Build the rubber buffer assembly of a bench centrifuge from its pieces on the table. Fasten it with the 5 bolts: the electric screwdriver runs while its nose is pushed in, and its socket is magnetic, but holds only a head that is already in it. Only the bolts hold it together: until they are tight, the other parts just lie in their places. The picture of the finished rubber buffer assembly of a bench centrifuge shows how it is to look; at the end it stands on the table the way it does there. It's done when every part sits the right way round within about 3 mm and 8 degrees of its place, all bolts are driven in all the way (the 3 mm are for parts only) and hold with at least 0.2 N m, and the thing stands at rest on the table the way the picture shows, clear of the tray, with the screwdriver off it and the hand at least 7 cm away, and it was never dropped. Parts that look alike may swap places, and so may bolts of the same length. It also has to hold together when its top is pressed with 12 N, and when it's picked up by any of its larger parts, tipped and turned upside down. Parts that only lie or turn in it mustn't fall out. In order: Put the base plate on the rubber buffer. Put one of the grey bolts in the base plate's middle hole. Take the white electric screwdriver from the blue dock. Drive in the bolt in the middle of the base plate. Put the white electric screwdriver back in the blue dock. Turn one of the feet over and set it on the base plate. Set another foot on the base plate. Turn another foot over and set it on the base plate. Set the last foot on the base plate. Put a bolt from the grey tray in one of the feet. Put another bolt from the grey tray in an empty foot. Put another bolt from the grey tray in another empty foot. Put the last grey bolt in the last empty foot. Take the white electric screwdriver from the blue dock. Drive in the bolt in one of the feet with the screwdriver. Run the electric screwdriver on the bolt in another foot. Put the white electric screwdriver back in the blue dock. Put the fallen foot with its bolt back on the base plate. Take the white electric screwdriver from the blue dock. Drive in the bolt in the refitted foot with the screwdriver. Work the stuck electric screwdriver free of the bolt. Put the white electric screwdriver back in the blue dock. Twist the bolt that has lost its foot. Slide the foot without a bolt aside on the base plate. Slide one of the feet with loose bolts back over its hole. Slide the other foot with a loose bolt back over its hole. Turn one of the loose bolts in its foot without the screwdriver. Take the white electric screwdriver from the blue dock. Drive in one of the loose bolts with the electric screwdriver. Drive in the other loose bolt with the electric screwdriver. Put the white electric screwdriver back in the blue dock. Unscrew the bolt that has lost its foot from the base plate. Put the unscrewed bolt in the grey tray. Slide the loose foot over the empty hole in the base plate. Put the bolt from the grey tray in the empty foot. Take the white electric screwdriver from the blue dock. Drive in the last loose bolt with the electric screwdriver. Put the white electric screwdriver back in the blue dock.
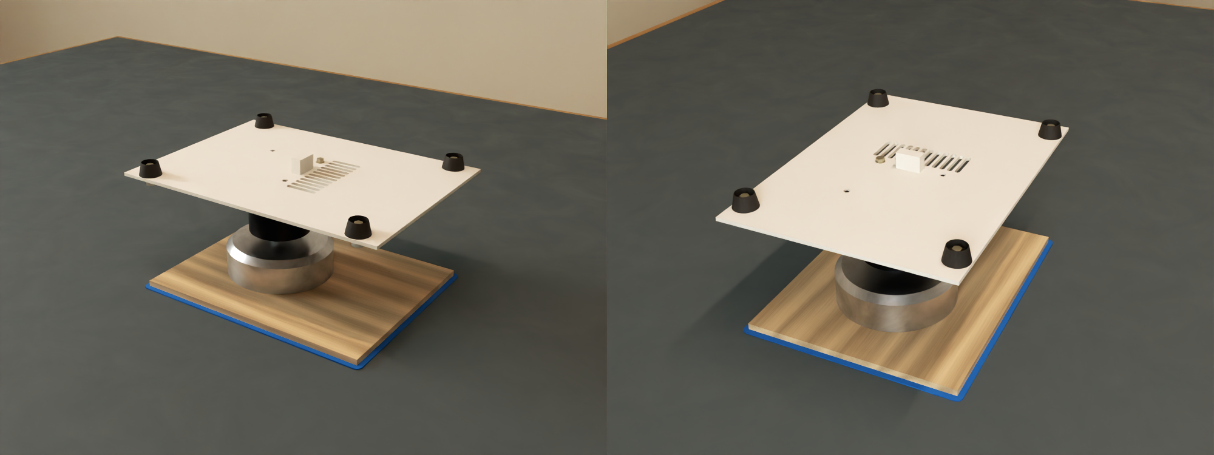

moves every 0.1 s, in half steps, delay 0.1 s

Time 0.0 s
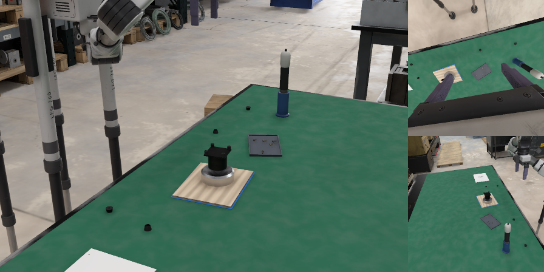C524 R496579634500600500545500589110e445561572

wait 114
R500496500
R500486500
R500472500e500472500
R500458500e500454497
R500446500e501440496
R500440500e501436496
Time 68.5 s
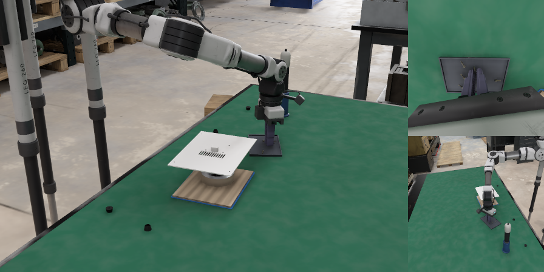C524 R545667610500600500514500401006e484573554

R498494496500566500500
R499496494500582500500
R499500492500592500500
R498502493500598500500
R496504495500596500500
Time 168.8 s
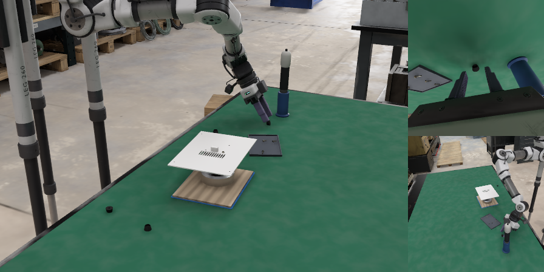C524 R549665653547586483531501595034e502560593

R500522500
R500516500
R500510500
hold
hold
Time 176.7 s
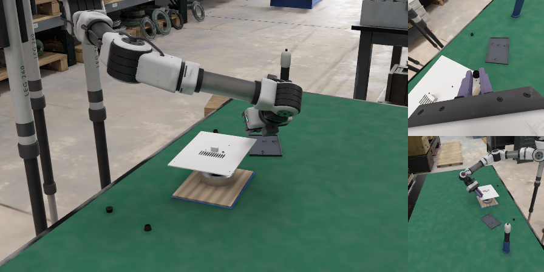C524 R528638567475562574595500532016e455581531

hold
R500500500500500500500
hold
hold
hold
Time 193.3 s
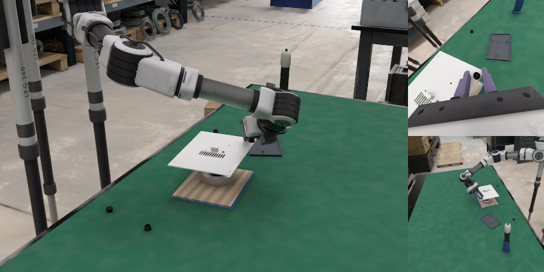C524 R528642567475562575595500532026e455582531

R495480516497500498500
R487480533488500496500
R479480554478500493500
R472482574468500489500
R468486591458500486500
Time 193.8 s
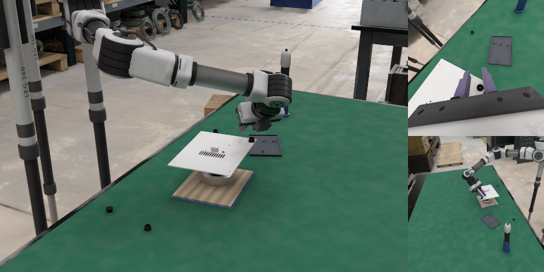C524 R524638577478573565595500532026e449573528

R466492605449500484506
R466500612443500482500
R463510615442500481500
R462520617442500481500
R460526615443500482514e601432582
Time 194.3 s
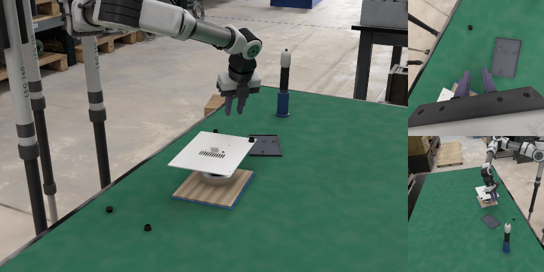C524 R515639605491597524595501532032e458546536

R464532611443500482500e620478593
R466540605444502481500e634522608
R472554597444502481500e639538638
R476564585449502481500
R483566565456500485500
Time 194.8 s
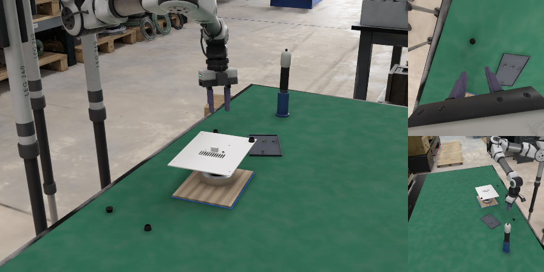C524 R506651630507597476595501531040e489549566

R488558546467500487500
R491546528478500493500
R495532516488500496500
R498516506
R499506502
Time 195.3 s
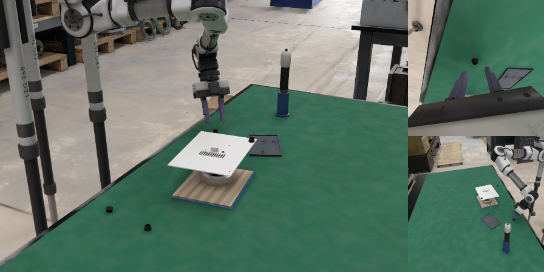C524 R504661637513590459595500531040e500557586

hold
hold
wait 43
R500500500506500502500
R500502500514500505495
R500506500527500511500
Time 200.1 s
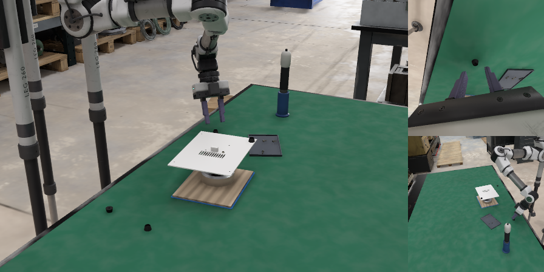C524 R504661637512592462595501531040e499557583

R499510502542500514494
R499514502555500517500
R498516503563500520494
R499516504560500517493
R500516503551500516500
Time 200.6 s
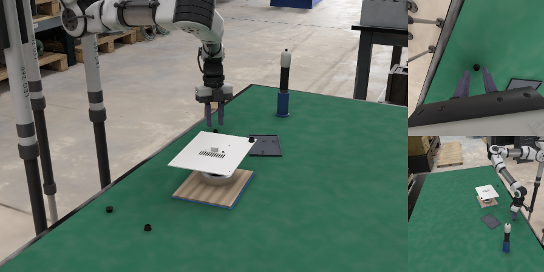C524 R504664637499600501595501532027e486564556

R500518503537500511500
R499520502522500507500
R499518502510500503500
R499514502503500502494
hold
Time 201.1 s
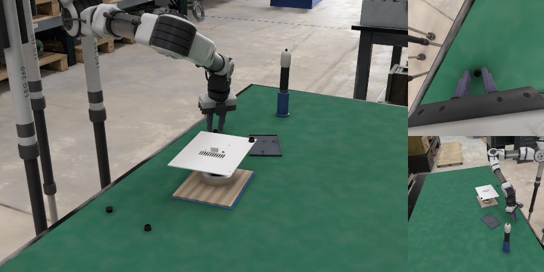C524 R504668638492597524595500532021e479572548

R500502503500500500494
hold
R500500500500500500494
hold
R501500498500500500494
R500500500
R500500500
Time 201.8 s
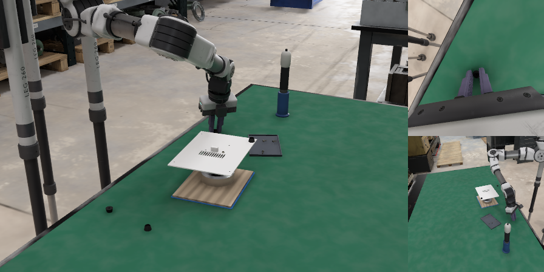C524 R504669638491597524595500532016e479572548

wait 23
R500498500
R501494498
R500488500
R500480500500498500500
R498466496500492500500
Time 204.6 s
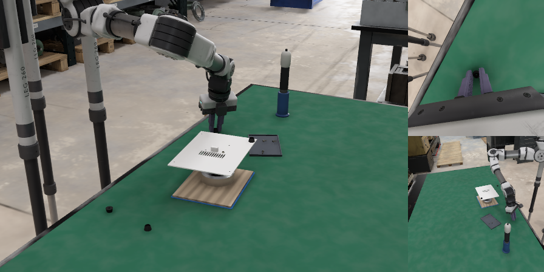C524 R504667638491597524595500532016e479571548

R498452489500484500500
R495436474500470500500
R490424460500454500500
R485418441500438500500
R481422423499426502500
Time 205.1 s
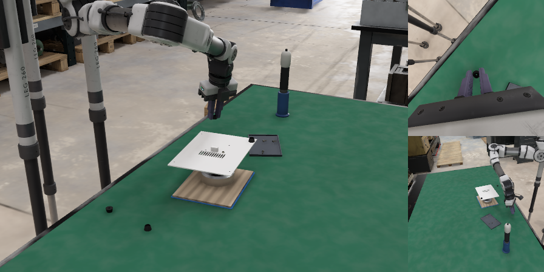C524 R502650630485597521581500559016e473560543

R479432409499420502500
R478444400499416502500
R480460390499416502500
R481472383499416502500
R478488380499418502500
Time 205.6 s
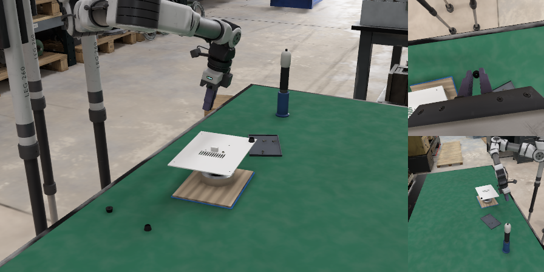C524 R497637605475597506523500597016e458553534

R474498385499422502500
R477510398497434500500
R486514416497450500500
R492516441498468499500
R497514460500482500500
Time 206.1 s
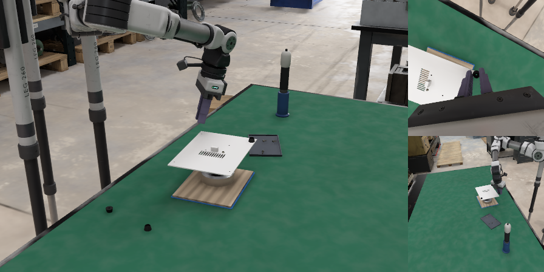C524 R493639582475597493472500596016e445552528

R499510482500492500500
hold
R500500500
hold
hold
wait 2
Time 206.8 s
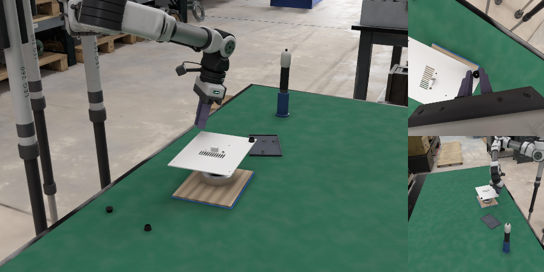C524 R492640580476597492469500595016e444552528

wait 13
R501504498
R502512497
R504518495
R505520494
R504516495
R504510498500500500515
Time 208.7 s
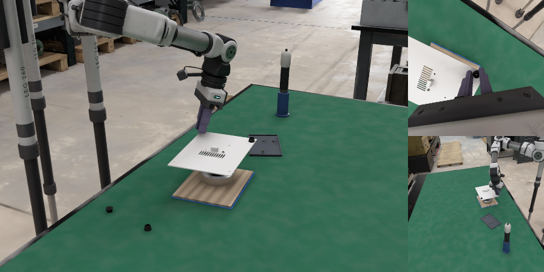C524 R493644579476597492469500595016e445554527

R500504500500500500510
R500502500
hold
hold
hold
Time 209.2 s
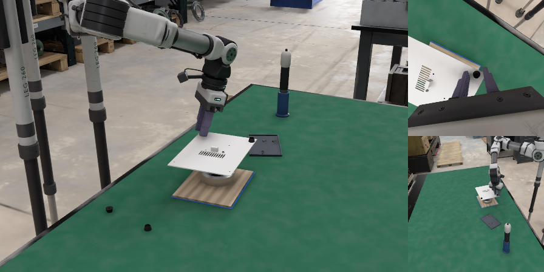C524 R493645579476597492469500595026e445555527

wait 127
R500498500
R501494498
R501488498
R498486499
R490482490500506497500
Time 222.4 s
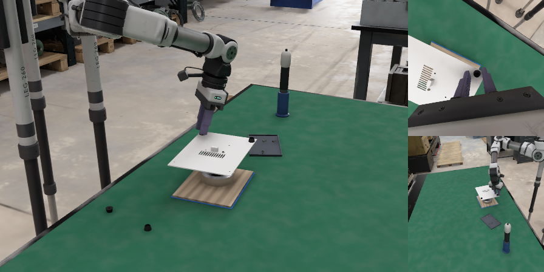C524 R493643578476597492469500595026e444554527

R480478477501514496500
R465476456502532491500
R453480442502548487500
R440484430500566480500
R432488424498578476505
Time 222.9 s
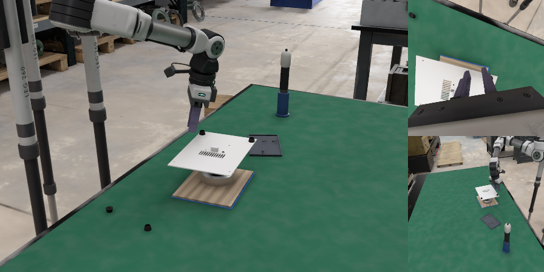C524 R484638567484599499500501600026e421549523

R427494417495586474500
R425502413492590474500
R425510413487592478500
R426514416483592480500
R426518422479590482500
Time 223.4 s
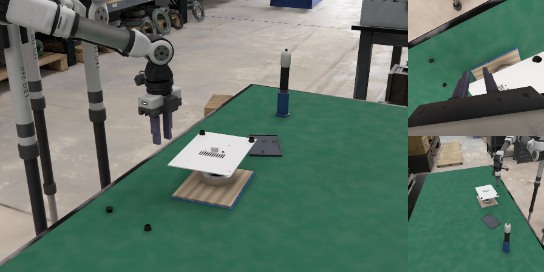C524 R466638546504600495571501571031e382545530

R427524425476590485509
R428532426476590489500e442522524
R431542425475592494500
R434550428474590498500
R439556434473586502500
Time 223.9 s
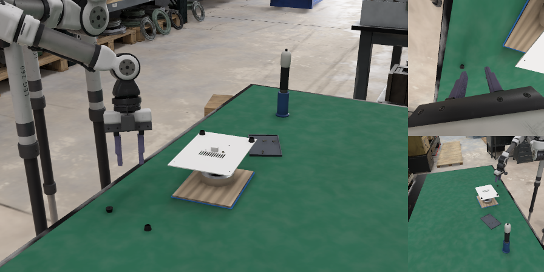C524 R449647527499596471600501500040e368551535

R451558445476572505500e512564481
R462556454481558506500
R476546469488540503500
R484532481492524504500
R490520493
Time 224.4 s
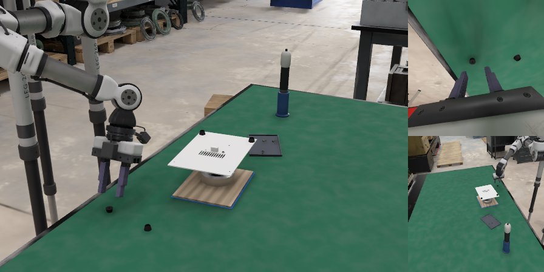C524 R440659517481591463590501456040e371563531

hold
R500502500500500500500
hold
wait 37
R500500500499500502500
R500504500492500504500
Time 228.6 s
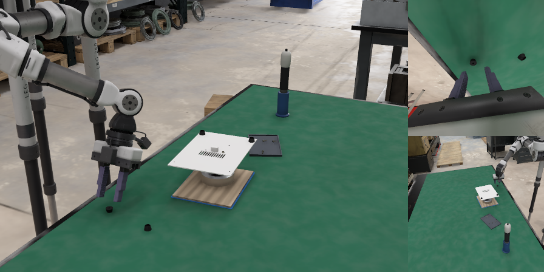C524 R440661517480590462589501455040e372564531

R499510502481500508494
R500520503472500514500
R502524504468500516500
R500526503471500515500
R499524502479500512494
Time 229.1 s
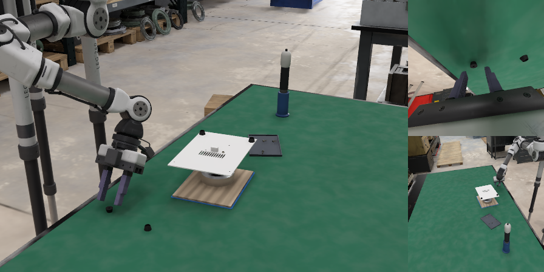C524 R440665517472579446589501455034e384571525

R499518502488500506494
R499512502
hold
R500502500
R500500500502500501494
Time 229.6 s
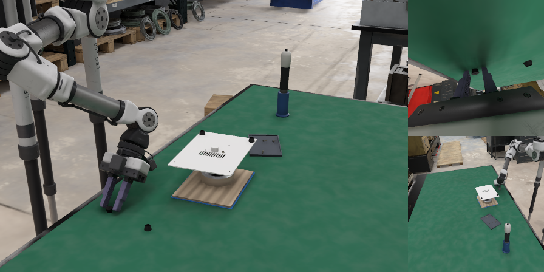C524 R439668518469574440589500455028e388574524

hold
R500500500500500500494
hold
R500500500500500500494
hold
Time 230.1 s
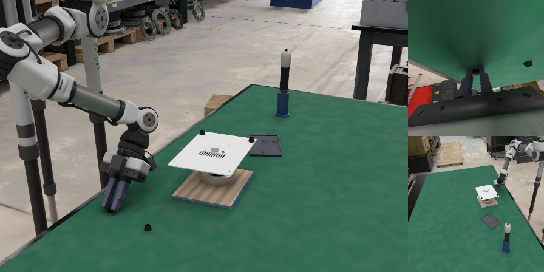C524 R439668518469574440589501455016e388574524

R500500500500500500494
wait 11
R500500500504500498500
R500498500509500494500
R499496502518500489500e458484513
R499494502529500485500
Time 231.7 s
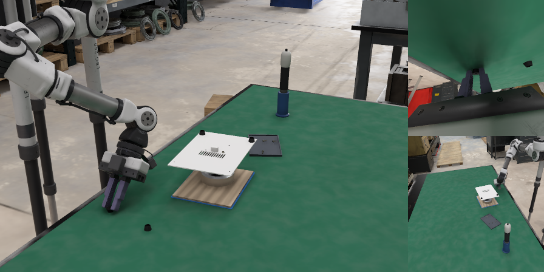C524 R439668518472579445589501455016e384572525

R499494502543500480500
R499496502552500474500e414468540
R499498502557500471500
R499498502559500469500e423492545
R499500502559500469500
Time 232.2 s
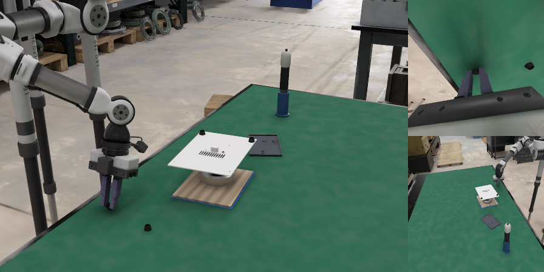C524 R439667518490598484589502455016e365566535

R500498500560502467500e448530536
R500500500560502467500
R502502501560500467500
R503504500556498469500e490574513
R503506500550500473500
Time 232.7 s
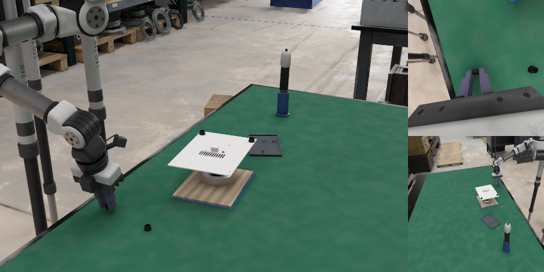C524 R439667518517593533589500455016e357578541

R502506501541500479500
R499502502528500486500
R500504503516498492515
R499502502508500496511
R500502500503500500500
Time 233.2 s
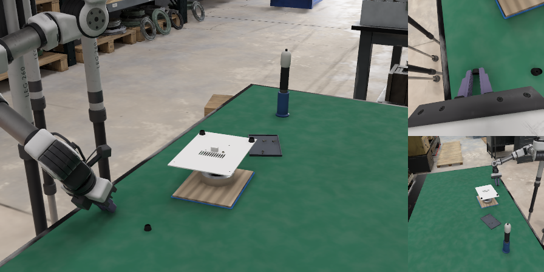C524 R439667518527580553589499455016e359587541

hold
hold
hold
hold
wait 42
R502498501495500504500
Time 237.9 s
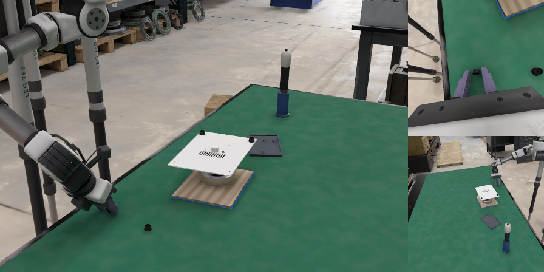C524 R439668518527580553589500455027e359587541

R500498503487500508500
R500496503472502514500
R500498500460504520500
R500498500451504525500
R502500501447504530500
